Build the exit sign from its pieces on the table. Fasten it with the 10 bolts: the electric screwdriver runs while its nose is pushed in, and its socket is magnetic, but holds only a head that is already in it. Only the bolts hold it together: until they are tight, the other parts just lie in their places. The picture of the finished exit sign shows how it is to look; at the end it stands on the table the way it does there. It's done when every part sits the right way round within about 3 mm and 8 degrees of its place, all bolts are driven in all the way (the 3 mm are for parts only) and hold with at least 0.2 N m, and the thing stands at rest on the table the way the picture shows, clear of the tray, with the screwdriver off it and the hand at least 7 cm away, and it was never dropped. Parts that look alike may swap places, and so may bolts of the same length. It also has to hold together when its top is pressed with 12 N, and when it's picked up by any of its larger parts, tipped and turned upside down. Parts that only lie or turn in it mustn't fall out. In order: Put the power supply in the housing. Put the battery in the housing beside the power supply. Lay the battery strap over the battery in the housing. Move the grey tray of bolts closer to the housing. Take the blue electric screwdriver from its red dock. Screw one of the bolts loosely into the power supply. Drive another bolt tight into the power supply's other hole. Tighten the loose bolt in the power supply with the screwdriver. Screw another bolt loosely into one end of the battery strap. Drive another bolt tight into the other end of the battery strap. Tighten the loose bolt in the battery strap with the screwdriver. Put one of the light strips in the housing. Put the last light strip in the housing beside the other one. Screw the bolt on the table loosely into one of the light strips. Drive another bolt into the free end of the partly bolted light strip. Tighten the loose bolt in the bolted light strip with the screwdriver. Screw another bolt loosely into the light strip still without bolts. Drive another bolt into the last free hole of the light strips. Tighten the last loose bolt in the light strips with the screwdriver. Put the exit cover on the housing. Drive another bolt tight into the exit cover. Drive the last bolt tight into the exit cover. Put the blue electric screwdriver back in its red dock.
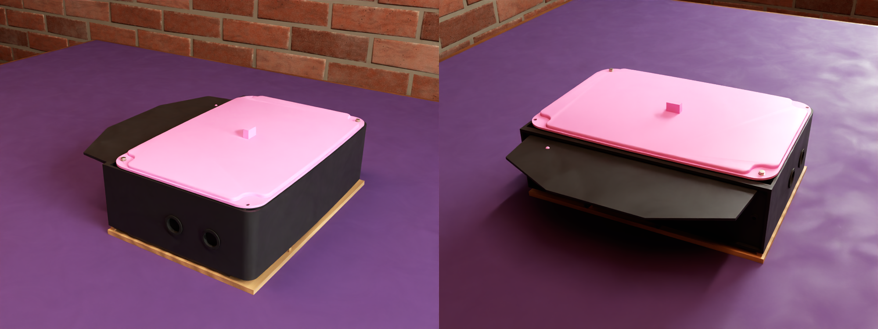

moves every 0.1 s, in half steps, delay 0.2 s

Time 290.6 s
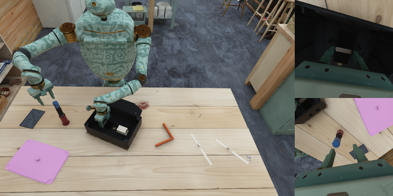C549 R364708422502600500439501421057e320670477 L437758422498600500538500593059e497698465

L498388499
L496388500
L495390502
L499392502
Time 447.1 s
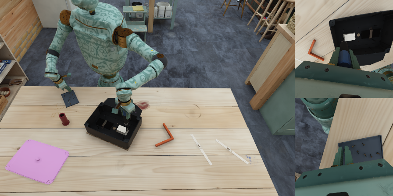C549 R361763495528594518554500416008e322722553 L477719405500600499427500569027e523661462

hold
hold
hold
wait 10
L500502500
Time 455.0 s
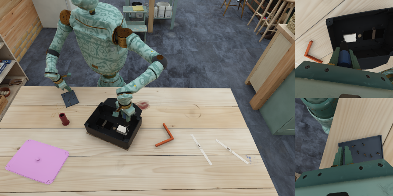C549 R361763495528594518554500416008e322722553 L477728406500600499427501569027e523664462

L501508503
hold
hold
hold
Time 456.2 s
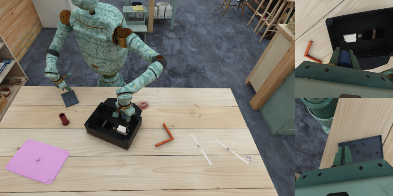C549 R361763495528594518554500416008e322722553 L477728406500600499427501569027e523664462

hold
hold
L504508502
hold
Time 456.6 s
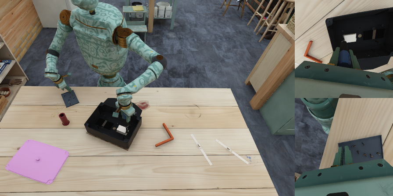C549 R361763495528594518554500416008e322722553 L477728406500600499427501569027e523664462

hold
L501506503
hold
hold
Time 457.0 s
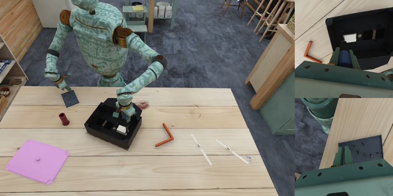C549 R361763495528594518554500416008e322722553 L477728406500600499427501569027e523664462

hold
hold
hold
hold
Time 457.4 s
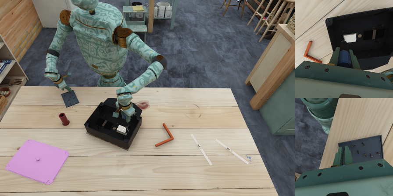C549 R361763495528594518554500416008e322722553 L477728406500600499427501569027e523664462

L501508503
hold
L501506503
L501502503
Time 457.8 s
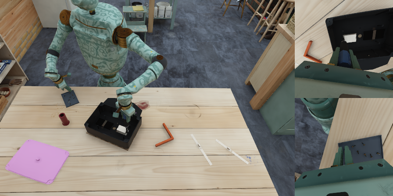C549 R361763495528594518554500416008e322722553 L477729406500600499427501568027e523664462

L501496503
L501494503
L501496503
L501494503
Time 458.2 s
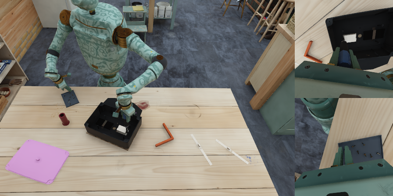C549 R361763495528594518554500416008e322722553 L477728406500600499427501569027e523664462

hold
hold
hold
hold
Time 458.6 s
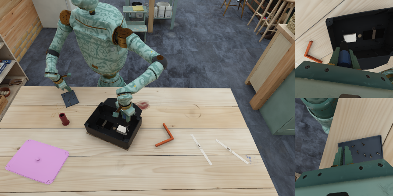C549 R361763495528594518554500416008e322722553 L477728406500600499427501569027e523664463

hold
hold
hold
hold
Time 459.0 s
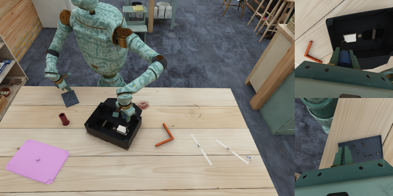C549 R361763495528594518554500416008e322722553 L477728406500600499427501569027e523664463

hold
hold
hold
hold
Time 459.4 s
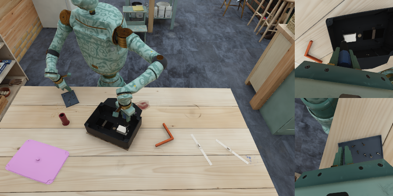C549 R361763495528594518554500416008e322722553 L477727406500600499427501569027e523663462

hold
hold
L501494503
L501486503
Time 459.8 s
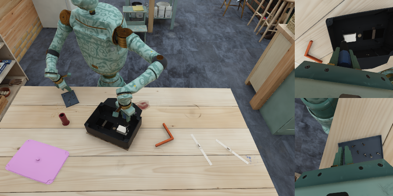C549 R361763495528594518554500416008e322722553 L477727406500600499427501569027e523663462

L496464503
L490438506
L465442516
L431472526
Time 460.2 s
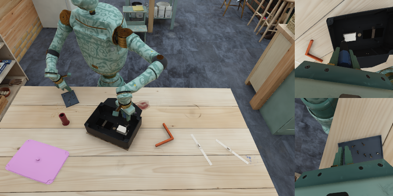C549 R361763495528594518554500416008e322722553 L477722406501600499427501569026e523662463

L425504526
L441526520
L467534513
L490532506
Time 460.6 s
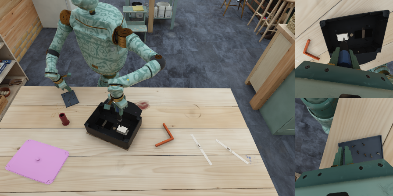C549 R360763495528594518554500416008e322722553 L464719411501600500427501569027e518662458

L502520501
hold
L502498501
hold
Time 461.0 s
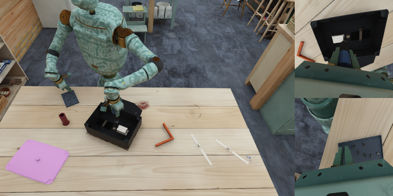C549 R361763495528594518554500416008e322722553 L461725412500600500427500569027e518664458

hold
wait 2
L500496500501500498500
hold
L501498503
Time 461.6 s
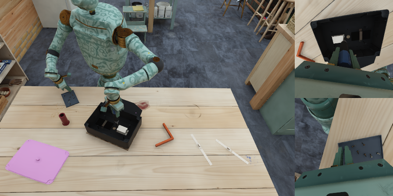C549 R361763495528594518554500416008e322722553 L461725412500600500427500569027e518664458

hold
hold
hold
hold
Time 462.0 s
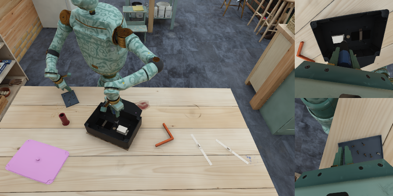C549 R361763495528594518554500416008e322722553 L461725412500600500427500569027e518664458

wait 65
L500500500
L500506500
L500510500
L499510502
L499508502
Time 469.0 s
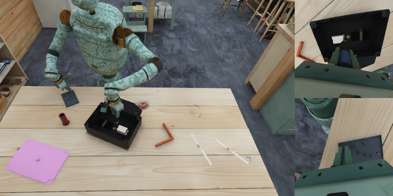C549 R361763495528594518554500416008e322722553 L461726412500600500427500569027e517664458

L502512501
L502512501
hold
L504508502
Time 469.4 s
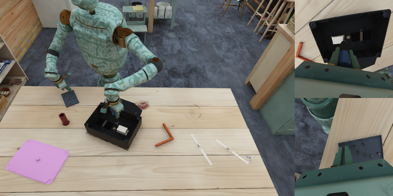C549 R360763495528594518554500416008e322722553 L461727412500600500427500569027e517665458

hold
hold
L502506501
L502508501
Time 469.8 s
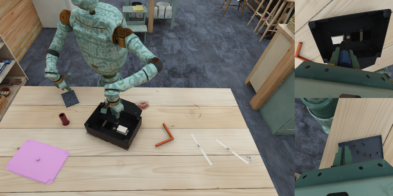C549 R361763495528594518554500416008e322722553 L461728412500600501427500569027e517665458

hold
hold
L502508501
hold
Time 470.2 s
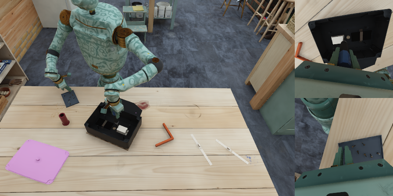C549 R361763495528594518554500416008e322722553 L461728412500600501427500569027e517665458

hold
L502508501
hold
hold
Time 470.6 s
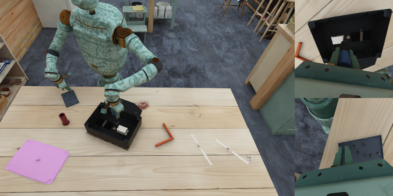C549 R361763495528594518554500416008e322722553 L461728412500600500427500569027e517665458

hold
hold
hold
hold
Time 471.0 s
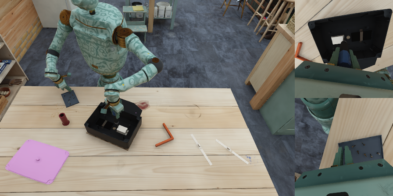C549 R361763495528594518554500416008e322722553 L461728412500600500427500569027e517665457

hold
hold
hold
L502504501
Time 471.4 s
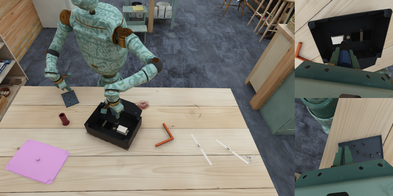C549 R361763495528594518554500416008e322722553 L461728412500600500427500569027e517665457

L500500500
L499496502
L499494502
hold
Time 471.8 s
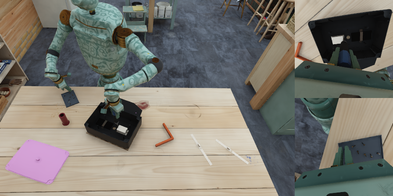C549 R361763495528594518554500416008e322722553 L461728412500600500427500568027e517665457

L501494503
hold
hold
L500494500
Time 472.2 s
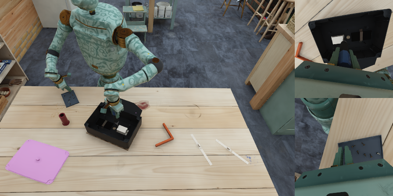C549 R361763495528594518554500416008e322722553 L461728412500600500427500569027e517665458

hold
hold
hold
hold
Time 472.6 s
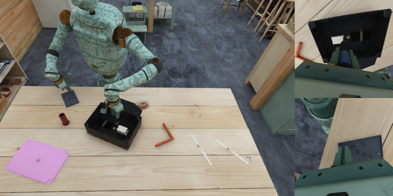C549 R361763495528594518554500416008e322722553 L461728412501600501427500569027e517665457

hold
hold
hold
hold
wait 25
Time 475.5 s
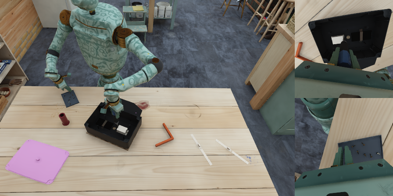C549 R361763495528594518554500416008e322722553 L461728412501600501427500569027e517665457

hold
hold
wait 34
R500502500
R500510500500496500500
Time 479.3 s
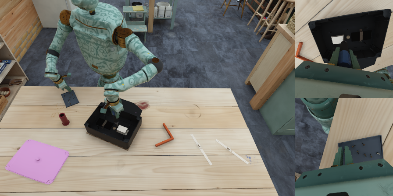C549 R361763495528594518554500416008e322722553 L461728412501600501427500569027e517665457

R501520503500494500500
R501524503
R501520503499498502500
R499514502
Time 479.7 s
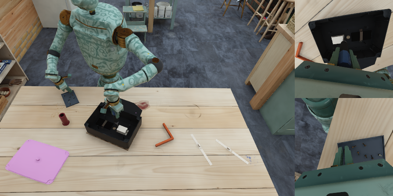C549 R361768495528594519556501417008e324723553 L461728412501600500427500569027e517665457

R500510500
hold
R499502502500500500493
hold
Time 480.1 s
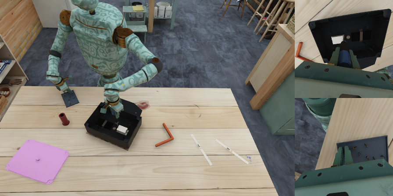C549 R361769495527594519556501417007e325724553 L461727412501600500427500569027e517665457

hold
hold
hold
hold
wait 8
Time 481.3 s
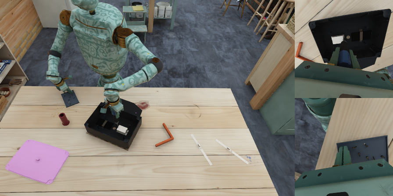C549 R360769495527594519556501417002e325724554 L461727412501600500427500569027e517665457

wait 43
R502494501500502500500 L499494502
R502480501500504500500 L499486502
R502470496503522499500e488492496 L499466502
R503468486509552500500 L500442500
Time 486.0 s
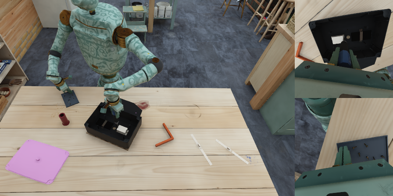C549 R361768495527594519555501417002e324723553 L461727412501600500427500569027e517664457

R506472478512574499500 L491426505500504500500
R507480477513580497500e496498505 L474420512500512500500e490470493
R504484478516580495500 L451432523500526500500
R504484478517578493500 L424458536500540500500
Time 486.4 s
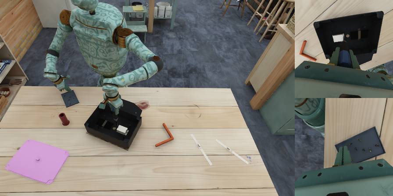C549 R362761491535593510509508401002e322722553 L458712413501600500430500572027e516660457

R505482476520578492500e497502505 L409476544500548500500
R505482476521578488500 L405478547502552501500
R506484478522578486500 L405476547502552501500
R503484479525578486500 L404476546500550500500
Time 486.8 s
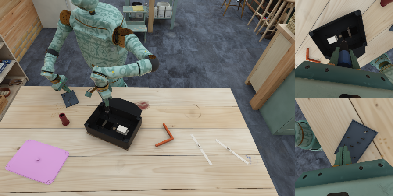C549 R363758486544590500452523415002e321722554 L440705422501600500459500591027e506657450

R504482478526576484500e502502505 L404478546500550500500
R504482478528574480500 L405480547502552501500
R507482477528574478500 L405478547501552503500
R505480476531572477500 L406472545499550502500
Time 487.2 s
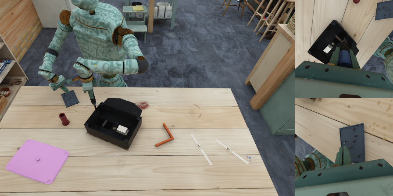C549 R364754481552585488419545461002e320722555 L419701432501600501497499600027e489654444

R504480478533570474500e505504504 L407472544500550500500
R504482478534570472500 L407476544502550501500
R504484478535568470500 L407478544501550503500
R504482478536566468500 L406478545501550503500
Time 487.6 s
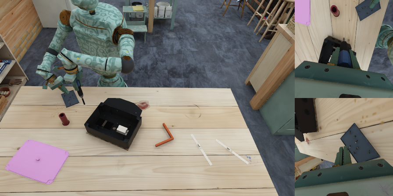C549 R365751476558579479422561512002e321722556 L400696441502600501531499595027e469652442

R504480478538564468500e507506504 L405476547499552502500
R504480478539562466500 L405474549499552502500
R507480477540562464500 L415478545499544502500
R506480478539560461500 L437482533501534503500
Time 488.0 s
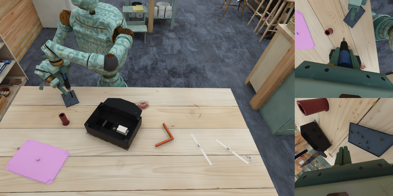C549 R366747471564571470457565562002e322723556 L379692452501600501565499576027e447650446

R504480478540558459500 L463488520501522503500
R504480478543556459500e508508502
R504480478544552455500
R505482476544550455500
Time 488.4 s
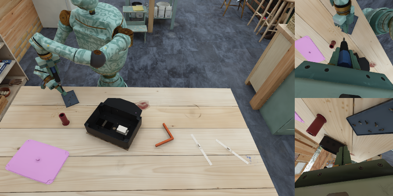C549 R367742465568562460509546588002e323724557 L367689458500600501580499560027e438650449

R503484479538544459500 L500496500
R503488486530534466500
R502492492520520478500
R502494496508508493500
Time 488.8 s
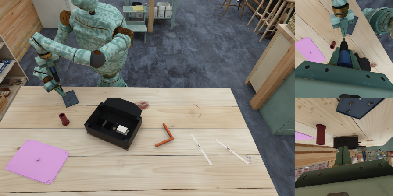C549 R368739460572551453553505585002e324725557 L367689458500600501580499560027e438650449

hold
hold
R499500502
hold
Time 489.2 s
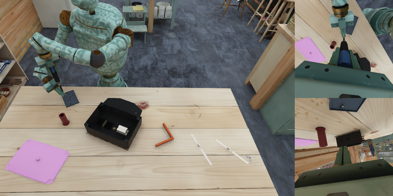C549 R368738459572550452556500583002e324724557 L367689458500600501580499560027e438650449

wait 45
L501504503
L501512503
L499522502
L498528499
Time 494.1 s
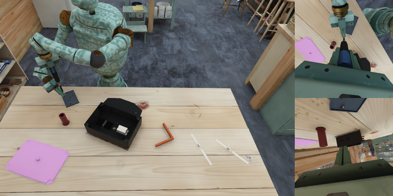C549 R368738459572551452556500583002e324724557 L367690458500600501580499560027e438651449

L499524502e496526498
L501514503
L502508501
L503504499
